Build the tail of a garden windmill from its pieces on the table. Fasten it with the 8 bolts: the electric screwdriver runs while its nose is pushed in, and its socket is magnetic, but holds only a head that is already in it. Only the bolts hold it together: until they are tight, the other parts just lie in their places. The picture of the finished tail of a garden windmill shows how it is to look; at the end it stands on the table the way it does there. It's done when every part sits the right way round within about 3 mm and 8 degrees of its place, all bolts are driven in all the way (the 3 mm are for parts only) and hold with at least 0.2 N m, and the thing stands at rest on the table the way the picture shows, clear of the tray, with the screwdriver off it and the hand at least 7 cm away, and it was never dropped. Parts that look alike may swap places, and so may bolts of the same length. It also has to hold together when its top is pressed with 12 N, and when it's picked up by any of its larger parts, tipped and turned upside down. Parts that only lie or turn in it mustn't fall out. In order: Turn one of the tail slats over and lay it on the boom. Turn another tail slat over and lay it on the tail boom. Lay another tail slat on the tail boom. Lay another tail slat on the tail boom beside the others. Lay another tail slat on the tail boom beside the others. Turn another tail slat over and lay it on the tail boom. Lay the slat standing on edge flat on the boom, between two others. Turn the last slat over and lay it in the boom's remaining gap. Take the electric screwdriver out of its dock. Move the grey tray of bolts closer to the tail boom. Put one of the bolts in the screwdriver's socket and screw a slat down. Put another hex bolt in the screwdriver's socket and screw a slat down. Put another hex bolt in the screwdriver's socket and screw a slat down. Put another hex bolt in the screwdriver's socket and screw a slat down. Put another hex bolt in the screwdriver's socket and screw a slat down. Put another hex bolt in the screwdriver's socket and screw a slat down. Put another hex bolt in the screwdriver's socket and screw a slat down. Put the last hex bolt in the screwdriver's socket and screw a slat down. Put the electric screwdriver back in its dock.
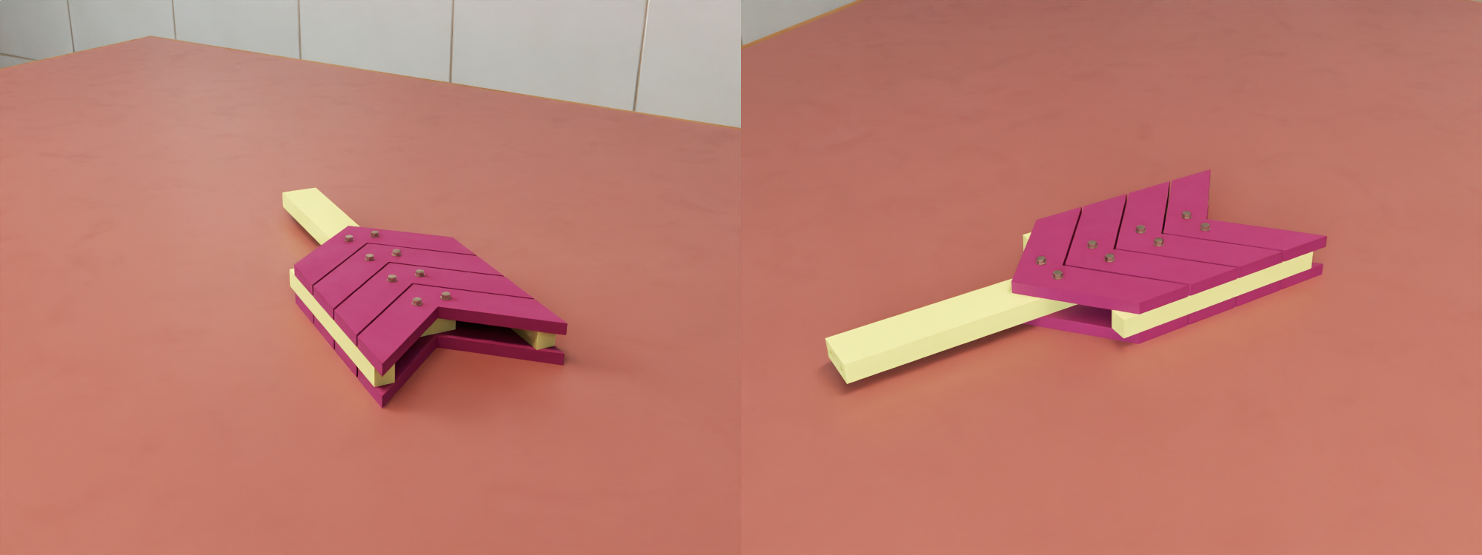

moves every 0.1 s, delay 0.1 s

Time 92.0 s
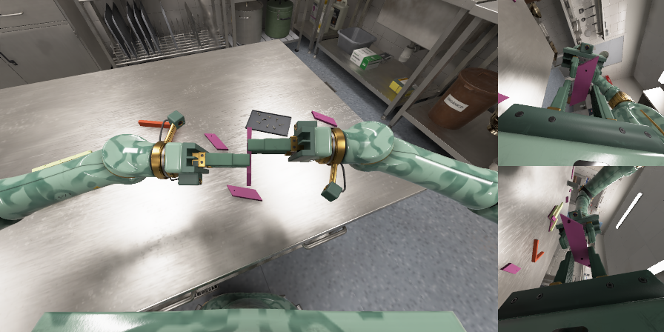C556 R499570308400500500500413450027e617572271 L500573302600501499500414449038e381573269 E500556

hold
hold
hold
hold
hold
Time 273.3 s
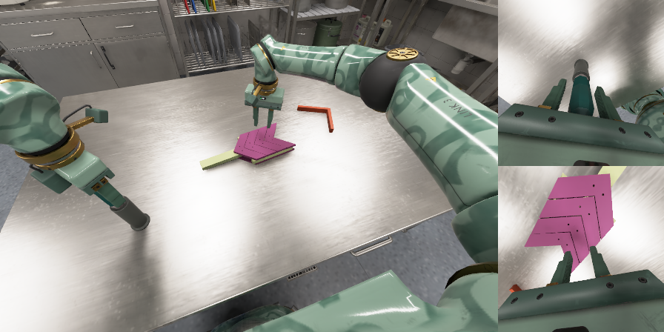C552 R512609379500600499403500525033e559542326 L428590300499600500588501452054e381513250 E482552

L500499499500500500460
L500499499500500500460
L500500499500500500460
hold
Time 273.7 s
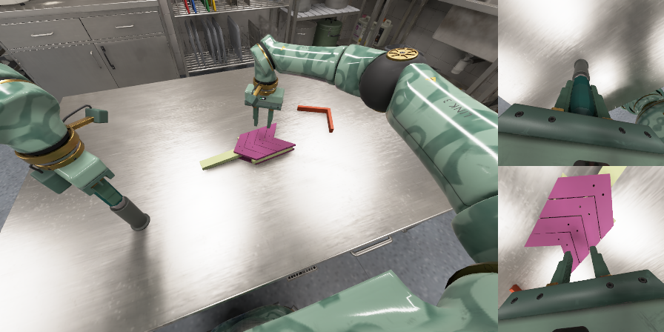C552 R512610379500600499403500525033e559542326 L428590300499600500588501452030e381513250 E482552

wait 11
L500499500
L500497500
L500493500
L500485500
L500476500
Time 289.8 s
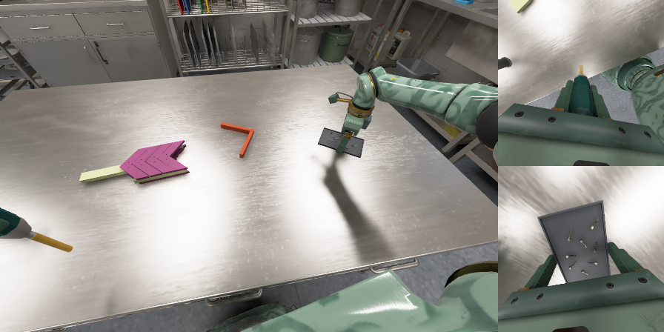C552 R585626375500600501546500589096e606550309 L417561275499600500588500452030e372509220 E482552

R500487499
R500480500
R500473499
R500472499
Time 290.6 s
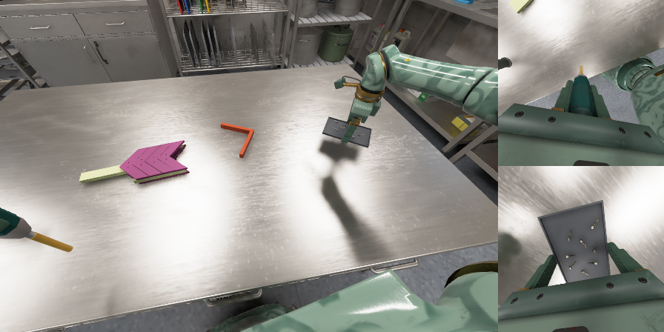C552 R585612375499600500546500589096e608544308 L417561275499600500588501452030e372509219 E482552

hold
hold
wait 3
B501504496
B502516484
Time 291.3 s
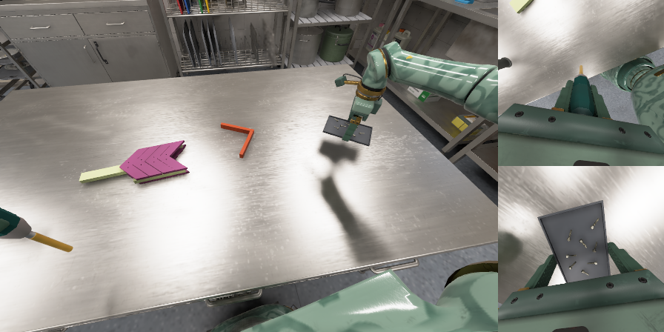C552 R585612375499600500546500589096e608544308 L417561275499600500588500452030e372509219 E482552

B504530471
B506538464
B505535467
B503523477
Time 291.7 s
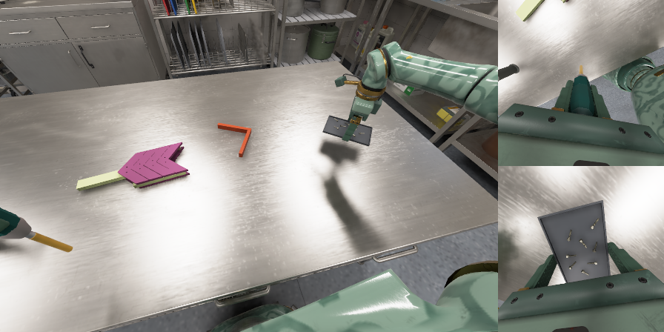C552 R585611375499600500546500589096e609544308 L417561275499600500588501452030e372509220 E482552

B502512488
B501514486
B500527474
B501536466
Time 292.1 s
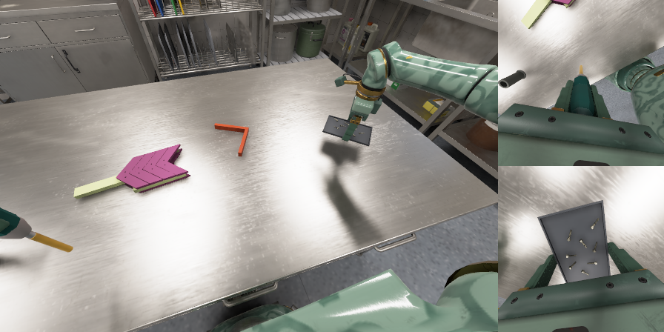C552 R584612375499600500546500589096e607544307 L417561275499600500588501452030e370509219 E482552

B501537466
B501527475
B500513487
B499511489
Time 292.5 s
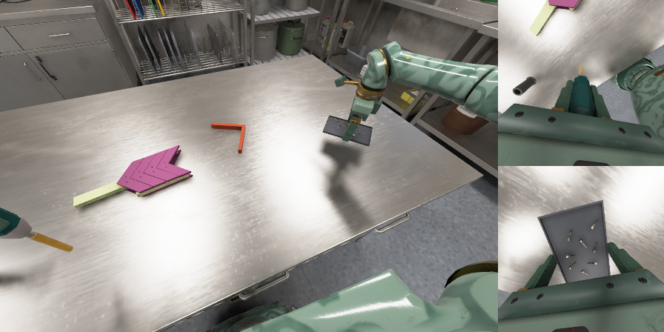C552 R585611375500600501546500589096e609544308 L417561275500600500588500452030e372509220 E482552

B498521479
B497532469
B497536466
B497531470
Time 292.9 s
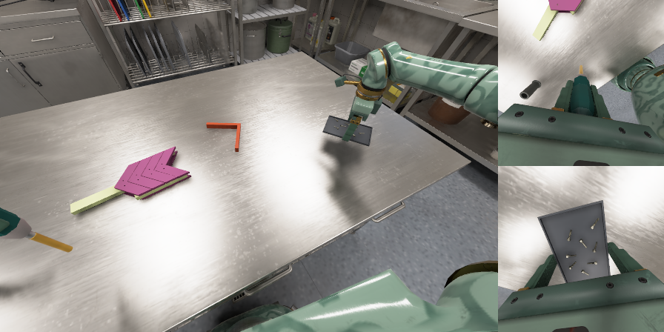C552 R585612375499600500546500589096e608544308 L417561275499600500588501452030e371509219 E482552

B498520480
hold
hold
hold
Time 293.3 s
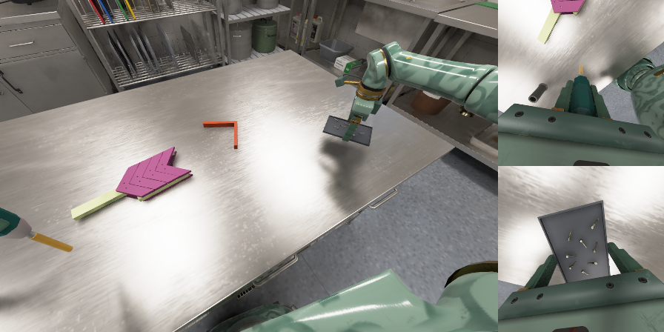C552 R585611375500600500546500589096e609544308 L417561275499600500588500452030e372509220 E482552

hold
hold
hold
hold
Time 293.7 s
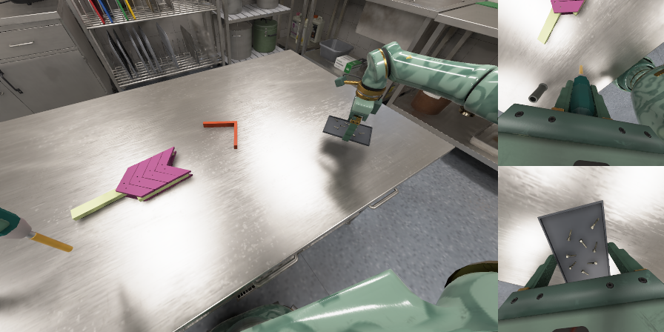C552 R585611375500600500546500589096e608544308 L417561275499600500588500452030e372509219 E482552

hold
hold
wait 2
R499496498
R496496497
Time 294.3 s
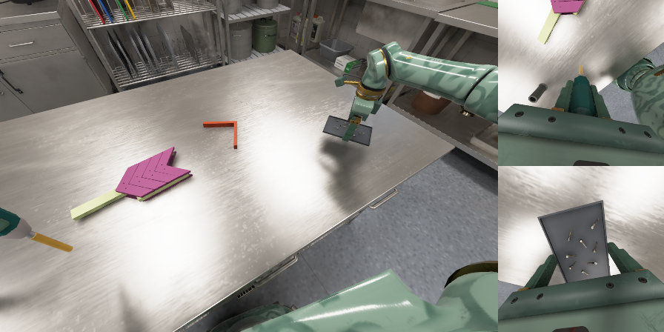C552 R585612375499600500546500589096e608544308 L417561275499600500588500452030e372509219 E482552

R492496496
R488497493
R483497490
R478496488
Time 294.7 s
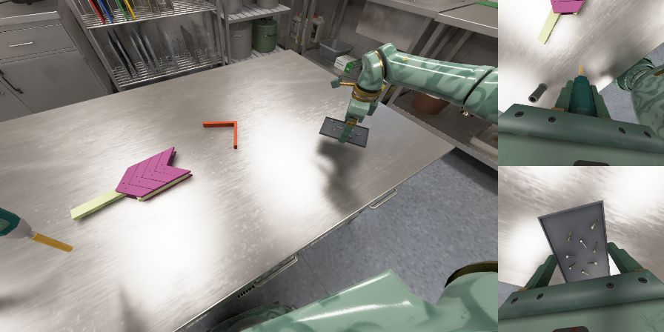C552 R581612373500600500546500589096e609544307 L417561275499600500588500452030e372509219 E482552

R472496486
R469497483
R468498482
R469497483
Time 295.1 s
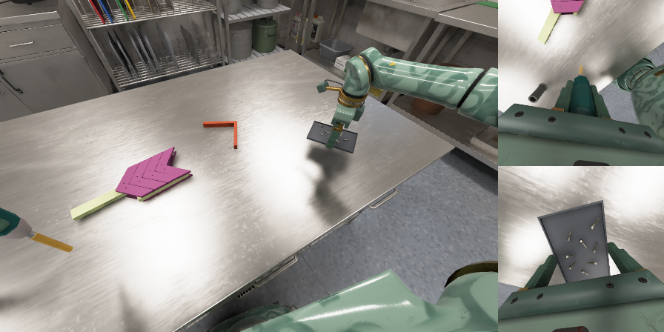C552 R568612367500600501546500589096e608544307 L417561275499600500588500452030e372509219 E482552

R469497484
R467497484
R466497483
R467497484
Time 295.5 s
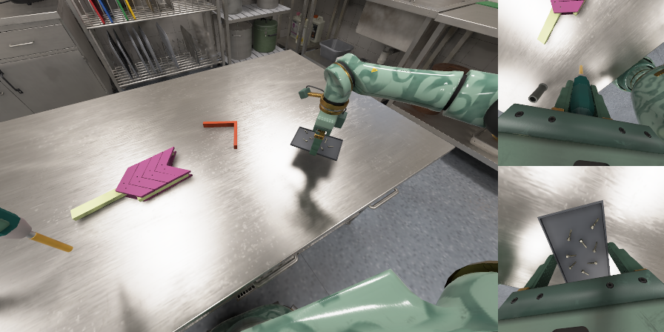C552 R554612360500600500546500589096e606545310 L417561275499600500588500452030e372509219 E482552

R468496484
R468496484
R467496483
R466497482
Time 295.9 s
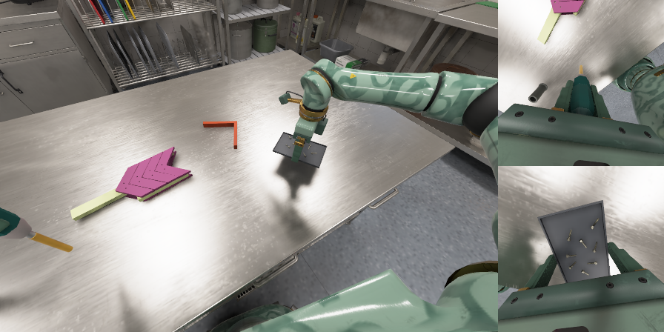C552 R539613353500600500546500589096e600546313 L417561275499600500588501452030e372509219 E482552

R465498482
R467498483
R468498484
R467497484
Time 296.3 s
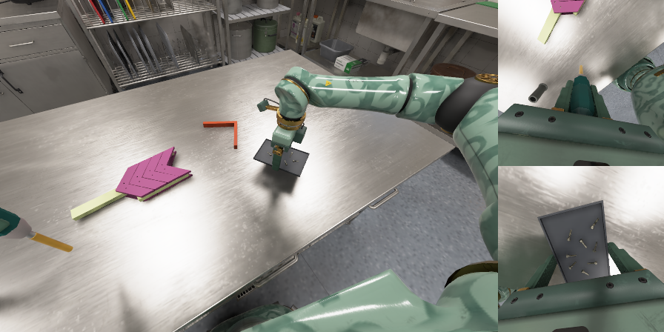C552 R524613346500600500546500589096e592548318 L417561275499600500588500452030e372509219 E482552

R466497483
R466497483
R467497483
R469497485
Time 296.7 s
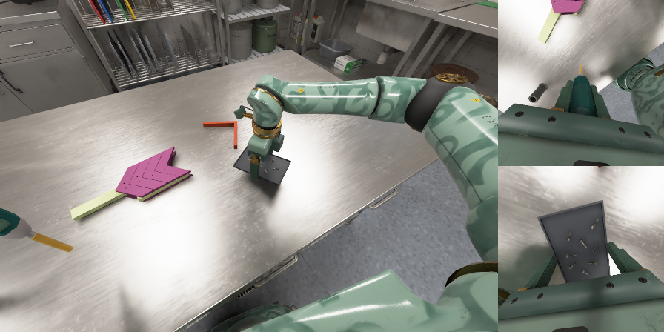C552 R509614339500600500546500589096e581550322 L417561275499600500588501452030e372509219 E482552

R472499486
R475501487
R481504489
R486508492
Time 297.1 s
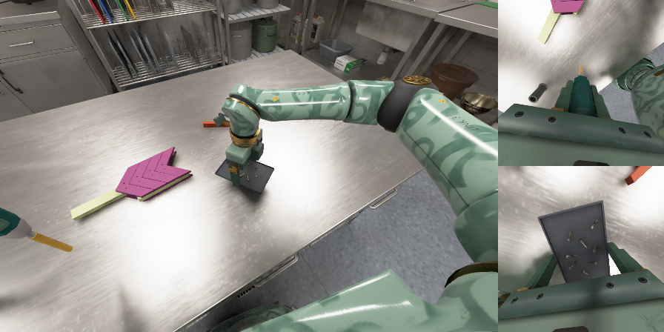C552 R497615334500600500546500589096e569552324 L417561275499600500588500452030e372509219 E482552

R491511495
R495511497
R498511498
R500510499
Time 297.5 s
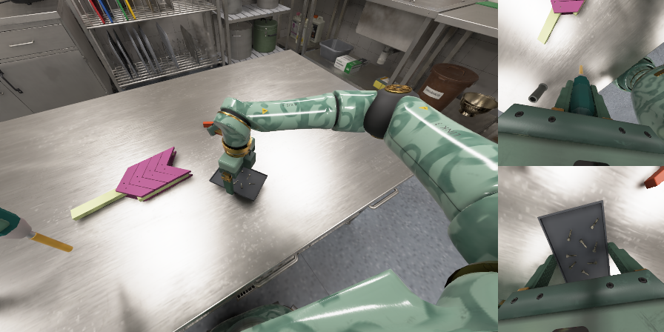C552 R493621332500600500546500589096e565556324 L417561275499600500588500452030e372509219 E482552

R500507499
R500503499
R501500500
R501499500
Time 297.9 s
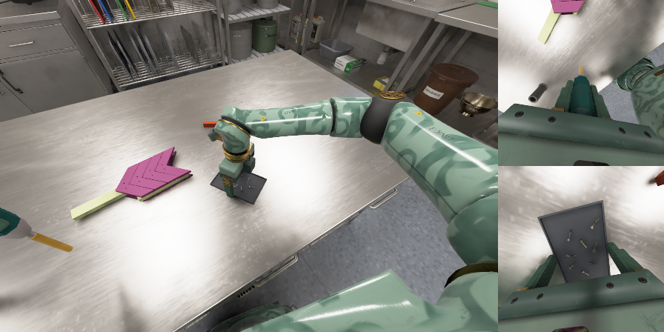C552 R493626332500600500546500589096e564558323 L417561275499600500588500452030e372509219 E482552

hold
hold
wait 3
R500500499500500500514
hold
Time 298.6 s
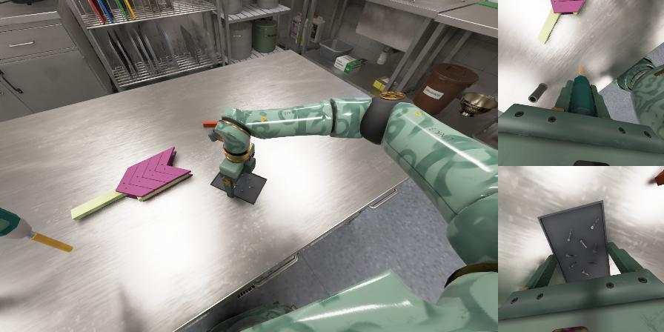C552 R493626332500600501546500589100e564559323 L417561275499600500588500452030e372509219 E482552

hold
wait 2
R501496499
R501492499
R501485500
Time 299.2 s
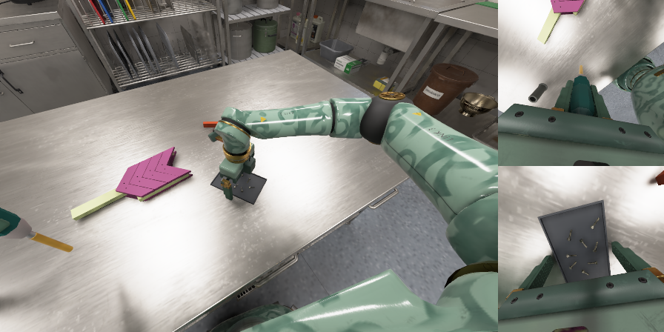C552 R493626332500600500546500589110e564558323 L417561275499600500588500452030e372509220 E482552

R501480500
R501477499
R500478499
R500483499
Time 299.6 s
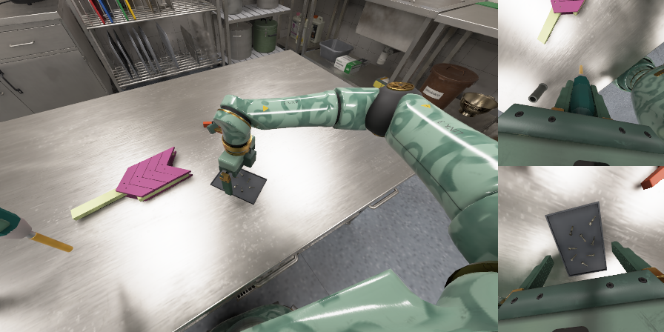C552 R493618332499600501546500589110e565554324 L417561275499600500588500452030e372509220 E482552

R500489500
R500495500
hold
hold
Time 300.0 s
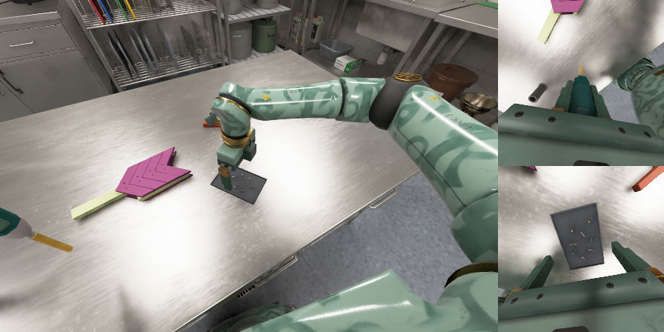C552 R493613332500600500546500589110e565551325 L417561275499600500588500452030e372509220 E482552

hold
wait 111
R501499500500500500460
R503500499500497500460 L500499502500499499500
R506502498500492500460 L498500507500498498500
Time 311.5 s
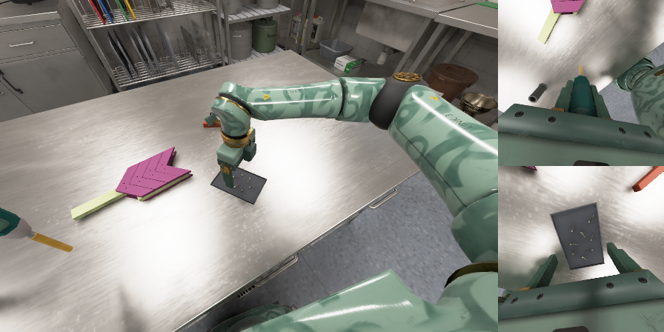C552 R493613332500600500545500589077e565551325 L417561275499600500588500452030e372509220 E482552

R513506495500484500460 L496502515500496495500
R519510493500476500460 L495505523499494493500
R522512492500473500480 L493507530499492491500
R521512492500474500500 L490507535499490489500
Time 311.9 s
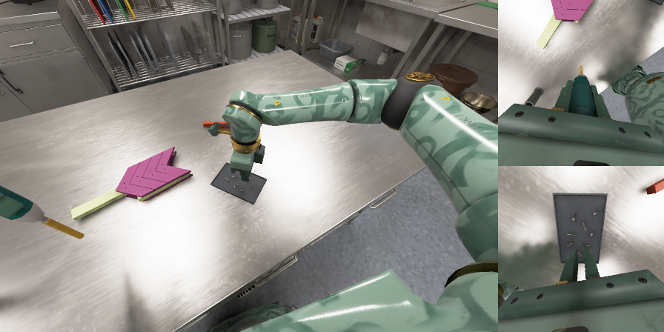C552 R499616330500600501518500598008e570551325 L415563284508600498591492459030e372510223 E482552

R516509493500479500500 L490507536498490489500
R511506496499485500500 L491507537498490489500
R506503498499492500500 L492506538498490488500
L491507539497490488500
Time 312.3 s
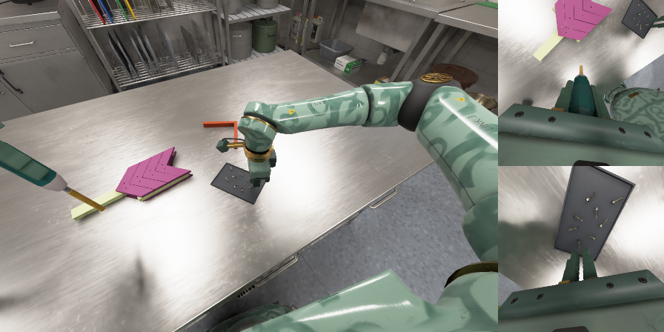C552 R506620328499600500489500599008e577550323 L411567300526597497593474473030e372514232 E482552

L490508540497490488500e510508530
Re500500500 L490507539497490488500
L491505536496491489500
L494502530497493491500
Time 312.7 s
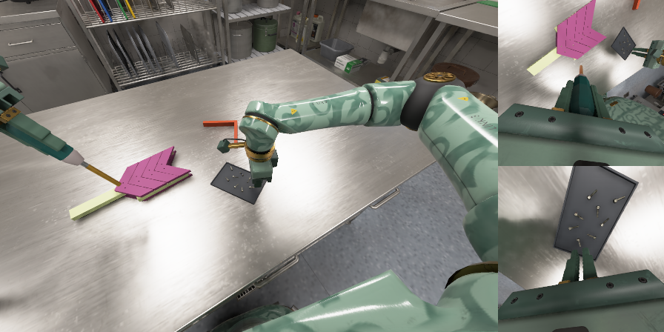C552 R506619327499600500489500599008e578551323 L407570317544590496589456489030e377517245 E482552

L496504522498494494500
L497502515498496496500
L498500507499498497500
L500498502
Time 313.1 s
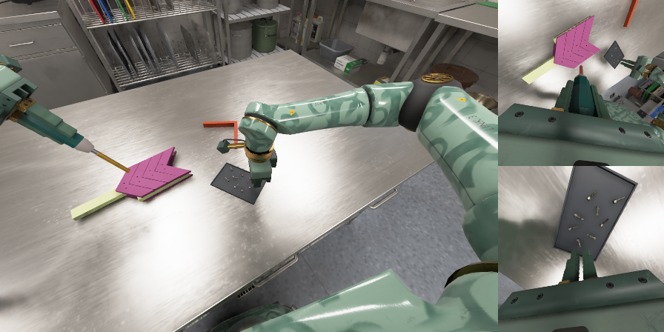C552 R506620327499600500489500599008e577550323 L405573326552585496585448498030e382521256 E482552

hold
hold
hold
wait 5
R500501499
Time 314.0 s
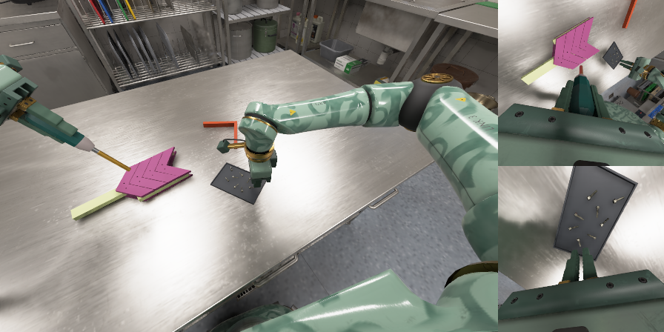C552 R506620327499600500489500599008e577550323 L405572327553585496585447498030e383522257 E482552

R499504499
R497507499
R497509499
R498508499501499500500
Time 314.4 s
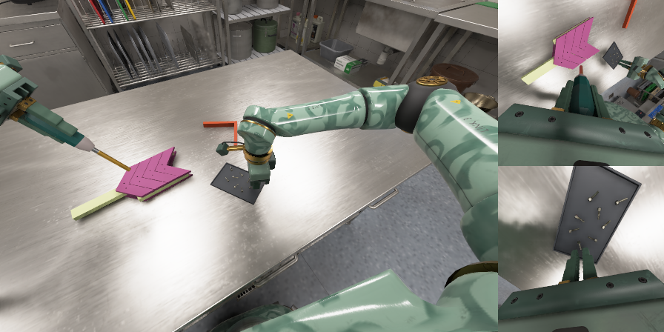C552 R505623327499600500489500599008e576552323 L405572327553585496585447498030e383522257 E482552

R499506499
R500505499
R500503499
hold
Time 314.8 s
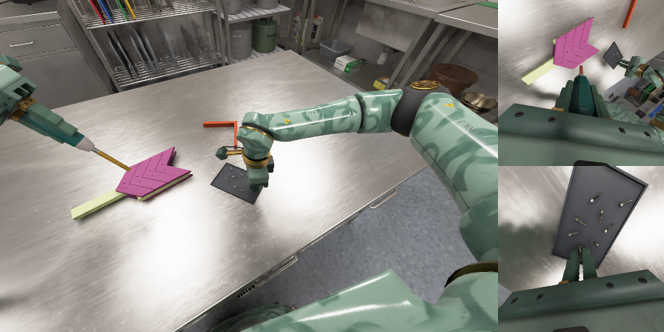C552 R504625327500600500488500599008e575553323 L405572327553585496585447498030e383522257 E482552

R500500500
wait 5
R500500499500500500492
hold
hold
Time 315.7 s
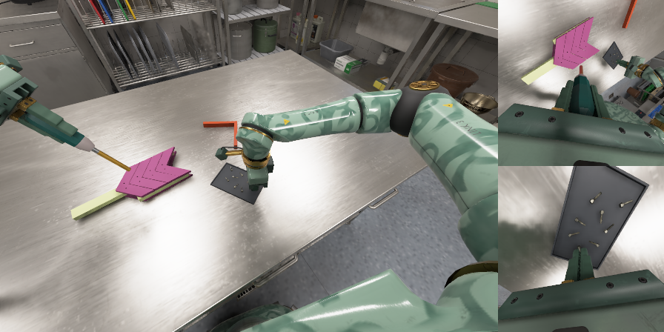C552 R504626327500600500488500599002e575554323 L405572327553585496585447498030e383522257 E482552

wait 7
R501498500
R501494500
R498489500500500501500
R495485500500501502500
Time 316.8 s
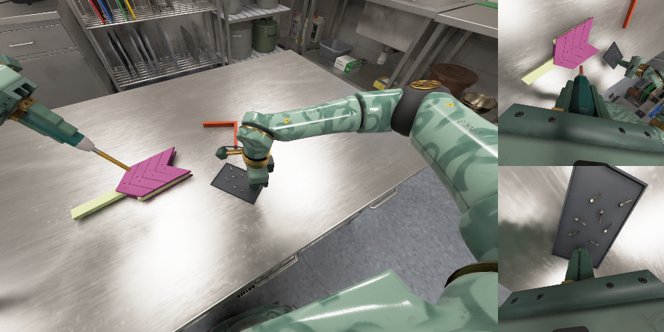C552 R504625327500600500488500599002e575553323 L405572327553585496585447498030e383522257 E482552

R488481499500501504500
R477478498500501507500
R466479498500502510500
R457480498500504513500
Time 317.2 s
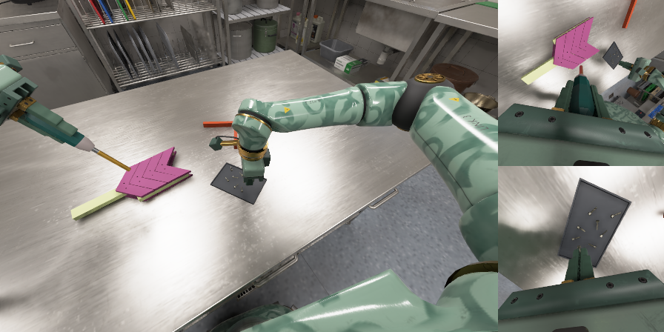C552 R498617327493600500489499599002e574551324 L405572327553585496585447498030e383522257 E482552

R452483498500504516500
R451487499500503518500
R449490498499503520500
R446492498499504523500
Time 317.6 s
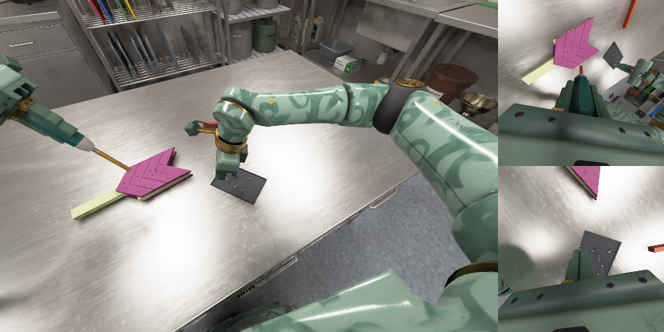C552 R478610327472596501495498600002e566554324 L405572327553585496585447498030e383522257 E482552

R447493498500504524500
R448493498500503524500
R449493499500502524500
R449492500500502525500
